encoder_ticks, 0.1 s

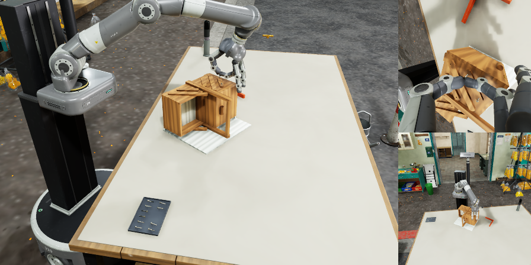R joints -32 52 3 51 -33 122 -14, 551 381 208, -42 -4 -91, 90 8 -42, 0, tips 0 -12 158, 30 112 166, 0 8 160, -30 113 166. Torso joints 680. Base. Camera 1168 -934 855, -40 73 -55, 88 48 0
1688,2644,2080,2628,1673,3441,1888,0,0,-12,158,30,112,166,0,8,160,-30,113,166,680,0,0,2048

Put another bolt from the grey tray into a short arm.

1689,2645,2080,2629,1674,3439,1888,0,0,-10,157,30,113,166,0,6,159,-30,113,166,680,0,0,2048
